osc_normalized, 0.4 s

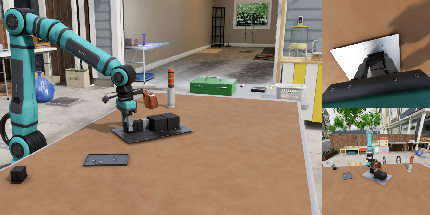R 612 -53 31, 3 3 -100, -69 72 0, 43. Camera 1116 -1372 475, -25 94 -25, 97 26 0

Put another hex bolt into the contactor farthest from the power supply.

[-0.006, -0.022, 0.240, 0.007, -0.001, -0.034, 0.22]
